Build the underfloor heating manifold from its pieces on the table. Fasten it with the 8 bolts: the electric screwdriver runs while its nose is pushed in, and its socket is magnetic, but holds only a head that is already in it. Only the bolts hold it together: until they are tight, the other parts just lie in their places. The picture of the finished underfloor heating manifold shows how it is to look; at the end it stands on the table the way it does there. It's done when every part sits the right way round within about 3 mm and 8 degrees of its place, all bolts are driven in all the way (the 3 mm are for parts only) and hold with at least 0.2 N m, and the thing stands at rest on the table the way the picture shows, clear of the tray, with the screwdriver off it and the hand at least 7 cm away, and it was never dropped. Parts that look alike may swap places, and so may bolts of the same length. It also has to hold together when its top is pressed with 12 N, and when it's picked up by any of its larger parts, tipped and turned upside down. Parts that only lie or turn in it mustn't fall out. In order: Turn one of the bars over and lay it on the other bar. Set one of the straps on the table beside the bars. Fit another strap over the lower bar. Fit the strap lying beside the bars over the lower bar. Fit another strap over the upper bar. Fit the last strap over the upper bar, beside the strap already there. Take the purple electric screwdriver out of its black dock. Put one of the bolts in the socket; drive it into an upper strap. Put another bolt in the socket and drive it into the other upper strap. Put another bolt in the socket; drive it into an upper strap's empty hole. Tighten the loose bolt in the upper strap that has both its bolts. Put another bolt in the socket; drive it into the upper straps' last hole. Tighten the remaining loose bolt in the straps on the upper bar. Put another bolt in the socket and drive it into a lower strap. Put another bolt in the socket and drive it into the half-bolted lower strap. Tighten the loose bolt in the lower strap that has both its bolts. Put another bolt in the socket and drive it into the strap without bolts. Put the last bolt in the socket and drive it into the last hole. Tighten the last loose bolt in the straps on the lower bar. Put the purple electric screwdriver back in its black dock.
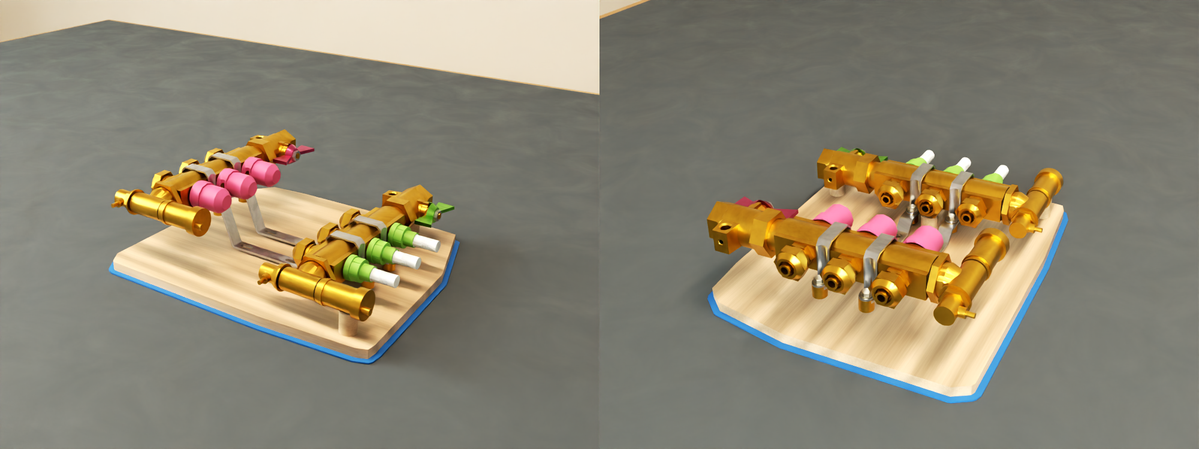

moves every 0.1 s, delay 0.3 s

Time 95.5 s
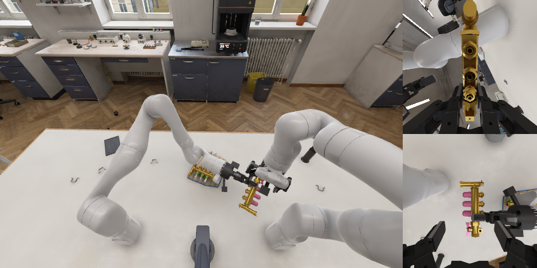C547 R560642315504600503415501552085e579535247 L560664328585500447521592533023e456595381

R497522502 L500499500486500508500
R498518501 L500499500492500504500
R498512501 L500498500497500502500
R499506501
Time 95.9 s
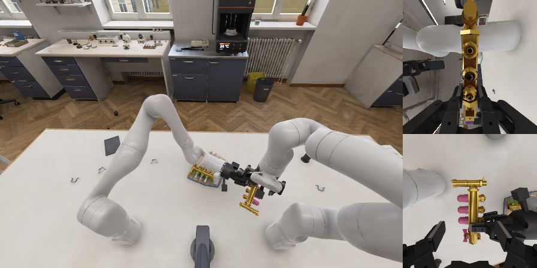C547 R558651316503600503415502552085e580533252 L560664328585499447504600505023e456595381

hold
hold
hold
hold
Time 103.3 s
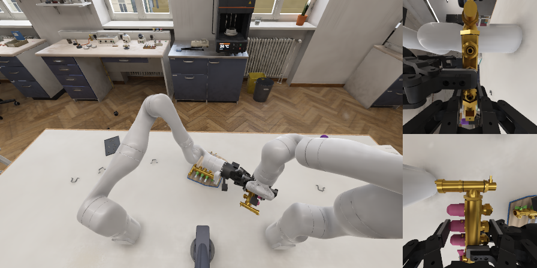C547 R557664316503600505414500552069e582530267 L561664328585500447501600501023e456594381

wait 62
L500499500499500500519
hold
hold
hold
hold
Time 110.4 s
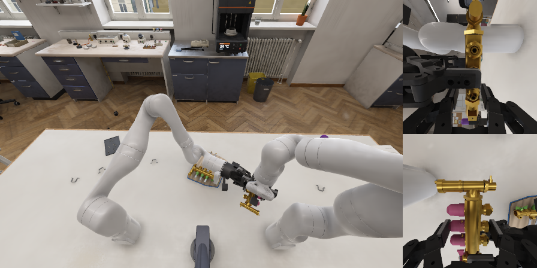C547 R557665316503600504414500552069e582529267 L561663328585499447501600500042e456594381

R502497503500501500500 L469498519502500500500
R506496508500502500500 L463497521504501499505
R509494516500505500500 L459496522508502499500
R510493525500509500500 L456496520513504499500
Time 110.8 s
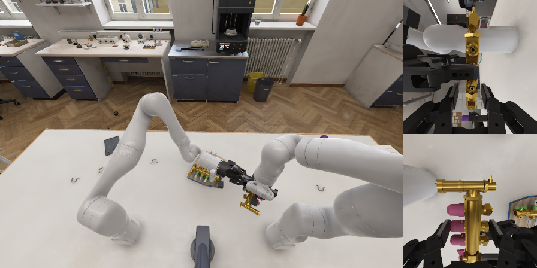C547 R557665316503600504414500552069e582529267 L555663331585500447501600500042e451593382

R507494532500513500500 L457497518518506498496
R503495534500515500500 L460500518521507498500
R499497533500516500500 L463502517521508498500
R496500532500515500500 L465504515519508498500
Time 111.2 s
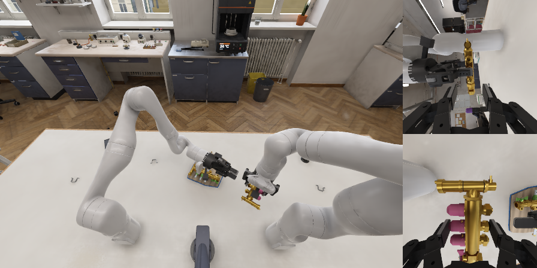C547 R560663322503600504419500558069e582529271 L537661340584505445502599512047e438585382

R494502530500515500500 L468506513518508497500
R491503529501515500500e503503536 L469506512517508497500
R488504531501516500500e496504536 L466506513518510497500
R485505532500518500500e490505536 L463507516520511497500
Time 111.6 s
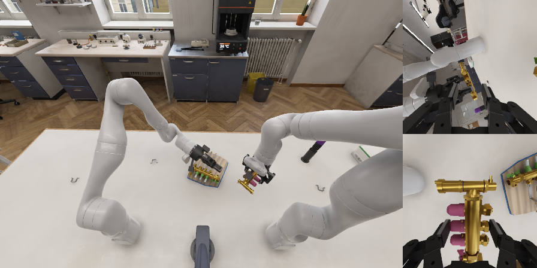C547 R560662336503600502434500575069e586528288 L521662347578519441508591540044e429575378

R482506535500520500500e483507536 L460508517521513496500
R480507537501521500500 L456510518521515496500
R479508538501522500500 L454512519521517496500
R478511537500522500500e479513536 L455512520521519495500
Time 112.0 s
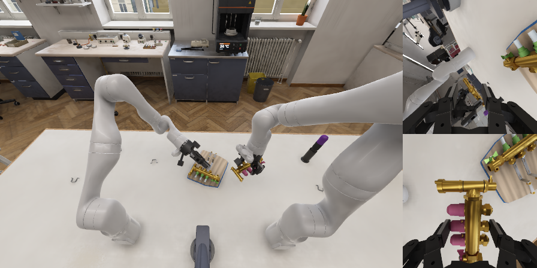C547 R555665350504600501455501589069e586530305 L506665353572532438519577561044e423570375

R476512536500522500500 L455512520520520495500
R474512534501522500500 L454513521518520495500
R473511532501521500500 L454514520517521494500
R471512530501521500500 L454515519516522494500
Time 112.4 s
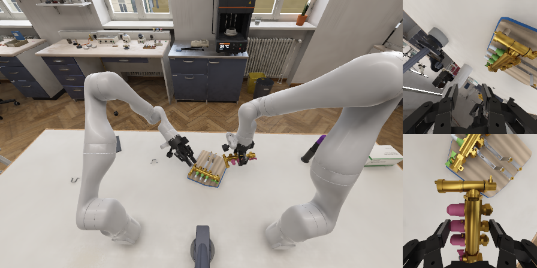C547 R546670366504600499487501599069e578535321 L487669361559547435540553575044e418568373

R468514526501520500500 L454514518514523495500
R465516521501517500500 L455514517513523495500
R467516514501514500500 L456516517511524494500
R470514508501511500500 L457517518510524494500
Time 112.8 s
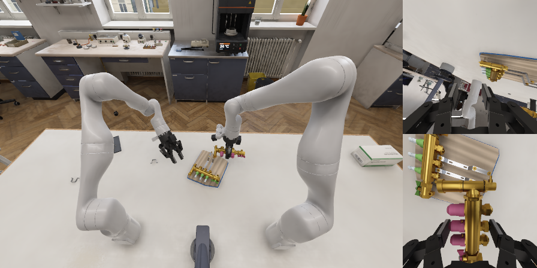C547 R534676381504600498520501598069e567542335 L467675369545559433566529570044e413569374

R477510503500507501500 L457518519509524494500
R484505500500503501500 L457519519508524494500
R492501500 L460520517506522495500
R497500499500501500500 L466519514504519497500
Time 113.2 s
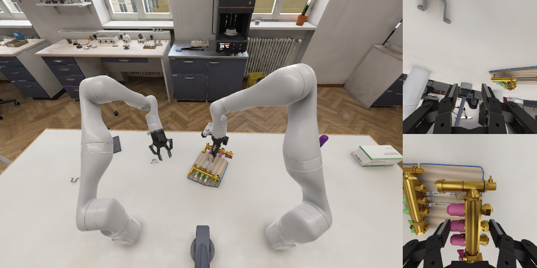C547 R520683388504600497542501591069e555550342 L448681377527568432587512547044e409574377

L477516510503514498500
L487512507502509498500
L494508504501505499500
R500497500
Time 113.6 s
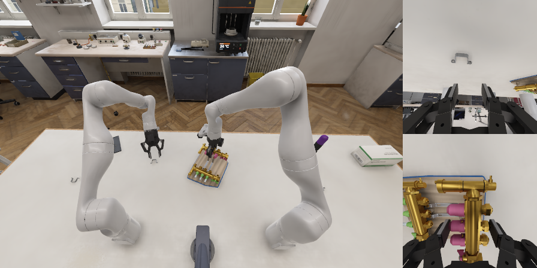C547 R515686388503600497545501589069e552552344 L431689384512573432598501519044e406581381

L500501500
hold
hold
hold
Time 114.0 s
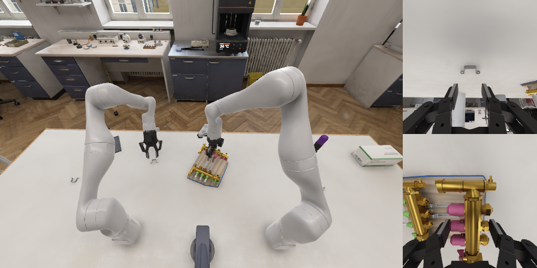C547 R515686388504600497545501589069e552552344 L427693386508573432599499510044e406584382

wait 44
R500499500
R501501500
R501503500
R501505500501499499500
R501507500
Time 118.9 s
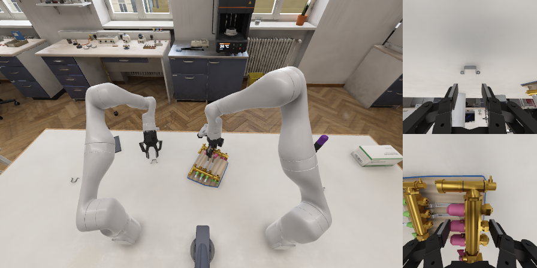C547 R515686388503600497545501589069e552552343 L427693386507574433599500510044e406584382

R500509499
R500507500
R500505500
R500502500
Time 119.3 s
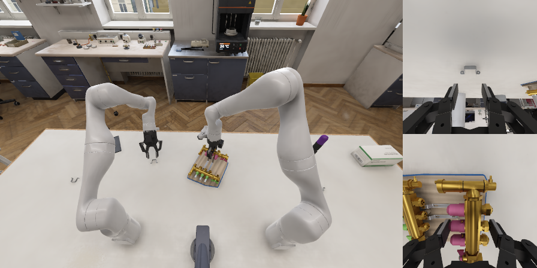C547 R516689388504600498544500590069e551553344 L427693386507574433599500510044e406584382

R500501500
hold
hold
hold
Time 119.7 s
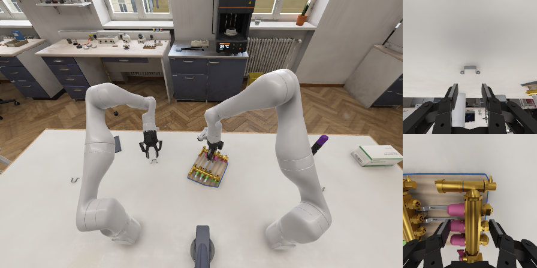C547 R516692388504600498544500590069e550554346 L427693386507574433599500510044e406584382

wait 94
R500500500500500500516
hold
hold
hold
hold
R500498499
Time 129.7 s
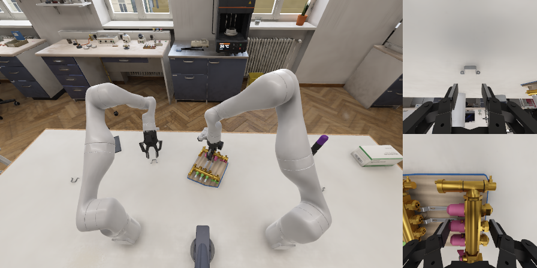C547 R516692388504600498544500590070e550555346 L427693386507574433599500510044e406584382

R500494499
R500486500
R500478500500501500460
R504470499500505500460
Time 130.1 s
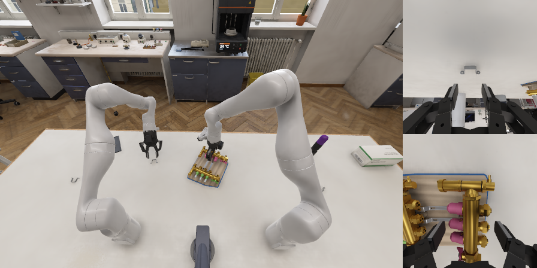C547 R516692388504600498544500590085e550554346 L427693386507574433599500510044e406584382

R510465498500509500460
R519464495501516500462
R527466491502524500500
R534472487502531500500
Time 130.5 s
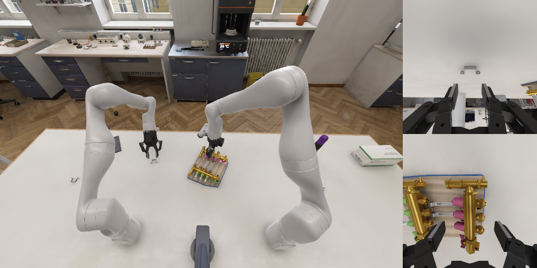C547 R516683388504600498547500588082e553550341 L427693386507574433599500510044e406584382

R539479487502534500500
R541486487503535500500
R540489488503535500500
R539491487503535501500
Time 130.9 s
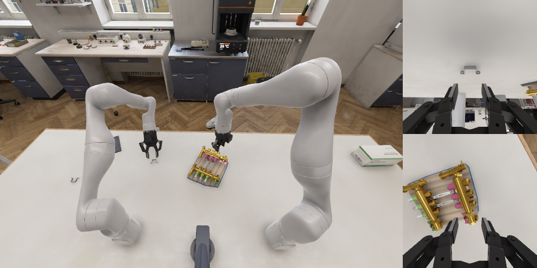C547 R527668385503600499573498568044e560541329 L427693386507573433599499510044e406584383

R539493487503535501500
R539495486503535501500
R539495486503534501500
R539496486504535502500e510493476
